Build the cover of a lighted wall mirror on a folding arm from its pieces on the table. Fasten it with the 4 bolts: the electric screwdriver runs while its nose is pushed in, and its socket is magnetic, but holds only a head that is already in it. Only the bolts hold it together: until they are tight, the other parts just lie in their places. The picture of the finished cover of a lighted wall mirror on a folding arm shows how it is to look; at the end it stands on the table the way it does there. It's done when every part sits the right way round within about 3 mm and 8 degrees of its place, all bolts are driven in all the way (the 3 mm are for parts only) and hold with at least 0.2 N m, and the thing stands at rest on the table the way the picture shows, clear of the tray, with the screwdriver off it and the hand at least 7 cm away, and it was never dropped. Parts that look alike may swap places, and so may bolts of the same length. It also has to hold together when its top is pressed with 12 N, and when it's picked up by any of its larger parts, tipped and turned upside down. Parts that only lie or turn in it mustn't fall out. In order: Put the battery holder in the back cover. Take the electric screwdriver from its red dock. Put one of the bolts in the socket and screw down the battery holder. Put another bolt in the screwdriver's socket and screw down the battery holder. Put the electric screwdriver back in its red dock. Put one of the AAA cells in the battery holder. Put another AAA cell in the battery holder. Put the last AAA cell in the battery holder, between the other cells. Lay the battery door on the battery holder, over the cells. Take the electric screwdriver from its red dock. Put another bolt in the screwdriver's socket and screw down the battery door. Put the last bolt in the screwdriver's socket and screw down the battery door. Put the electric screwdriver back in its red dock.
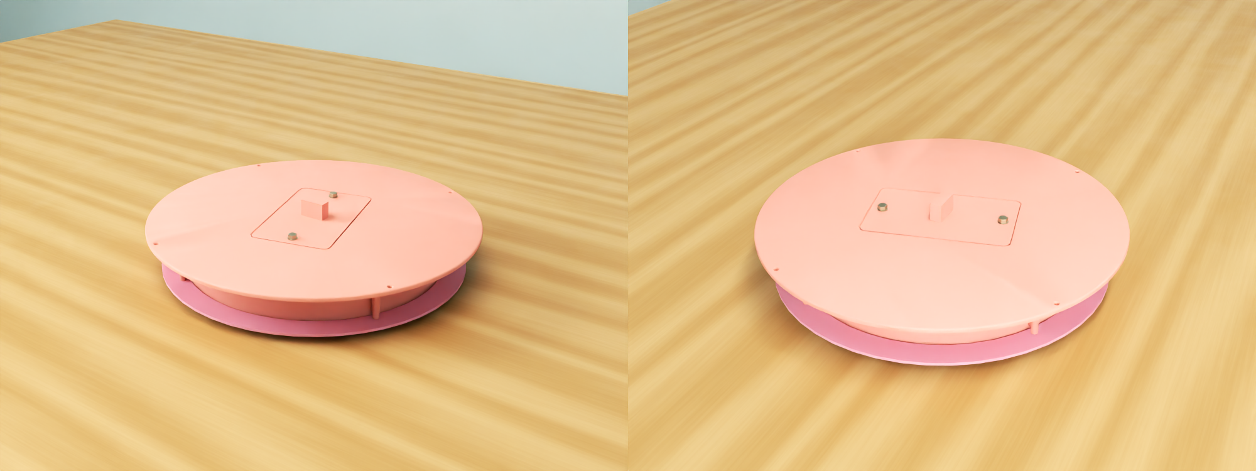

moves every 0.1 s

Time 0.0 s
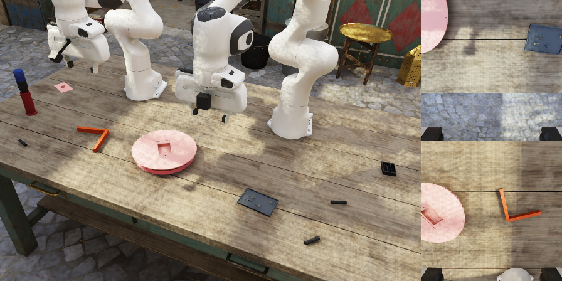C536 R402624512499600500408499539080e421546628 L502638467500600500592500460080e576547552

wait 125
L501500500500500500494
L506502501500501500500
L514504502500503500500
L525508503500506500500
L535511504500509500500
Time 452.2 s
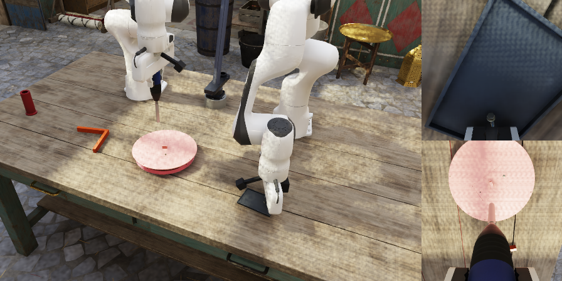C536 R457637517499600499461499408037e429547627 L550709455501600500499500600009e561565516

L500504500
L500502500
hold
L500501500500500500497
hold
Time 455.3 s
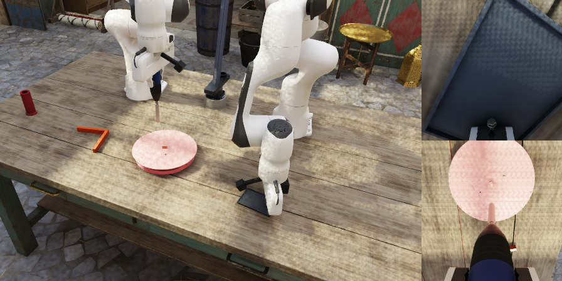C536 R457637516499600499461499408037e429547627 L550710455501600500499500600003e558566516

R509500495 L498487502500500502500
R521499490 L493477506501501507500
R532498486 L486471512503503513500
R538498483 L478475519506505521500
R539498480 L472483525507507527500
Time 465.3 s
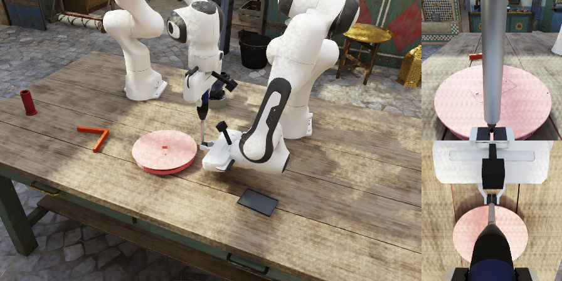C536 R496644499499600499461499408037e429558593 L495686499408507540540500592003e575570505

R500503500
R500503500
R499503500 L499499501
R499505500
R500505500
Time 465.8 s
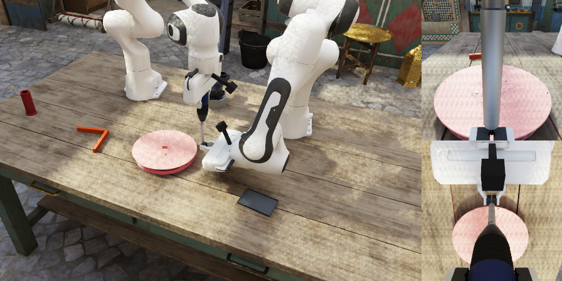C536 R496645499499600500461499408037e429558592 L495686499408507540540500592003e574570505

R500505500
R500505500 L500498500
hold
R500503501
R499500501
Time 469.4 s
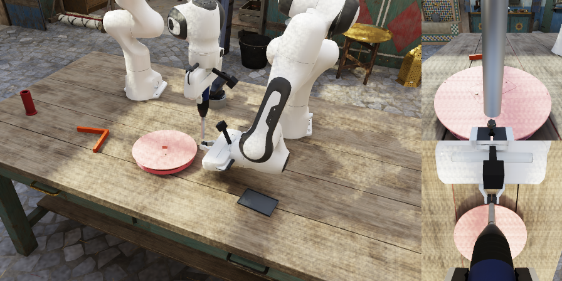C536 R496641499499600499461499408037e430557594 L495686499408507540540500592002e574570505

R501492500
hold
R500499500
hold
hold
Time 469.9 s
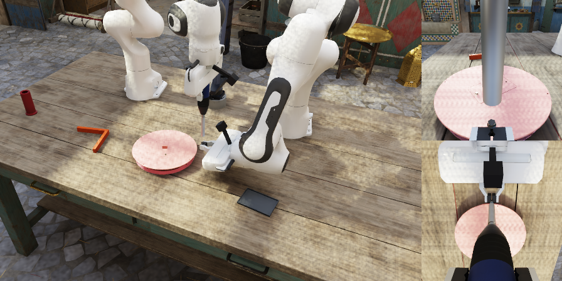C536 R497638499499600499461499408037e430557594 L495686499408507540540500592002e574570505

hold
hold
hold
hold
hold
hold
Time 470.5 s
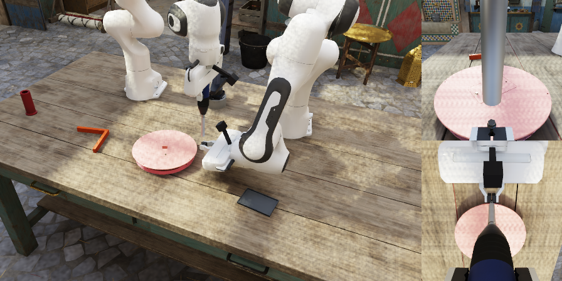C536 R497638499499600499461499408037e430557594 L495686499408507540540500592002e574570505

hold
hold
hold
hold
hold
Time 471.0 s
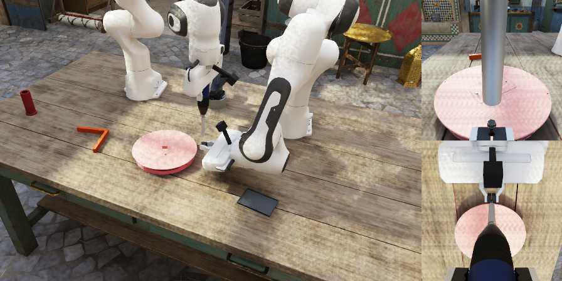C536 R497638499499600499461499408037e430557594 L495686499408507540540500592002e574570505

hold
hold
hold
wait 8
R500500500
R499506500
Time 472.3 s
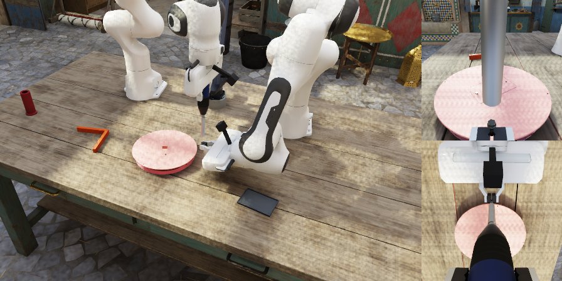C536 R497639499499600499461499408037e430557594 L495686499408507540540500592003e574570505

R497512501
R497513501
R499509500
R500507500
R500505500
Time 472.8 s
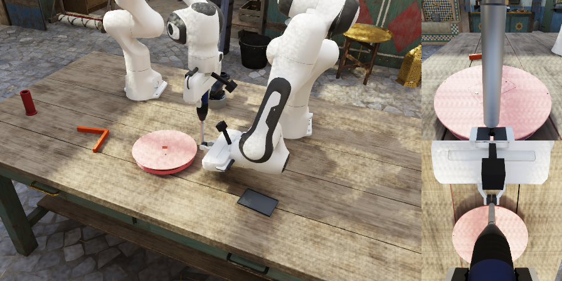C536 R496645499499600499461499408037e429558593 L495686499408507540540500592003e574570505

R500504500
R500504500
R500505500 L500499500
R499506500
hold
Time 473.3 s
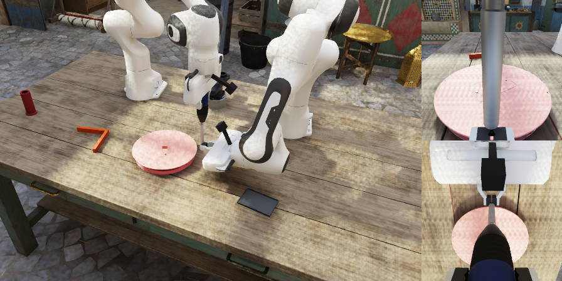C536 R496646499499600499461499408037e430558592 L495686499408507540540500592003e574570505

hold
R500501501
R500498500
hold
hold
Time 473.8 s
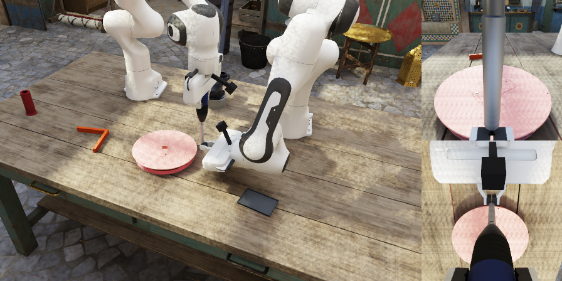C536 R496646499499600499461499408037e430558592 L495686499408507540540500592002e574570505

hold
hold
Re504499503
hold
hold
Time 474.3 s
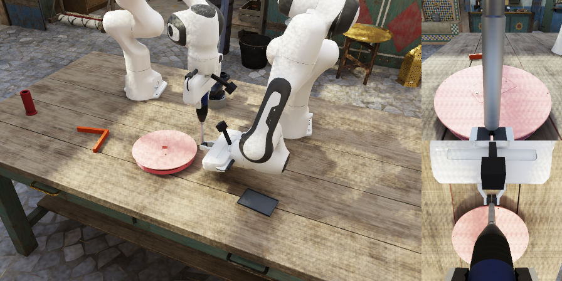C536 R496646499499600499461499408037e431558593 L495686499408507540540500592002e574570505

hold
hold
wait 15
L500499500500500500515
L500500500500500500512
hold
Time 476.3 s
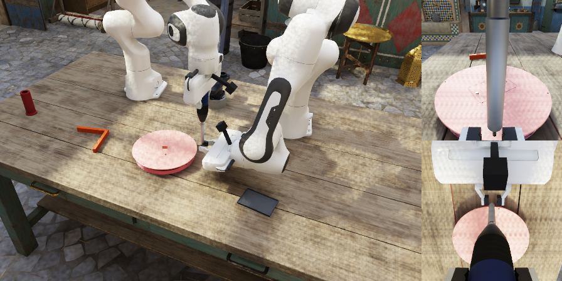C536 R496646499499600499461499408037e431558593 L495686499408507540540500592017e574570505

hold
L500500500
hold
hold
hold
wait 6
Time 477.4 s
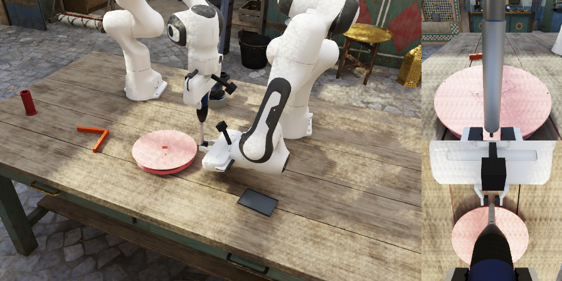C536 R496646499499600499461499408037e431558593 L495686499408507540540500592014e574570505

hold
hold
hold
hold
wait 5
R496499502
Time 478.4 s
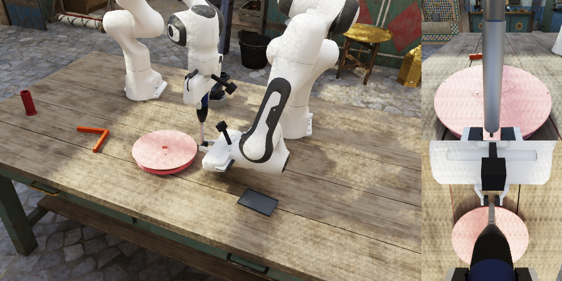C536 R496646499499600499461499408037e431558593 L495686499408507540540500592014e574570505

R489499505
R480500510
R472501516 L500500500500500500497
R464504523 L498500502499500498509
R459507530 L495501504498500496497
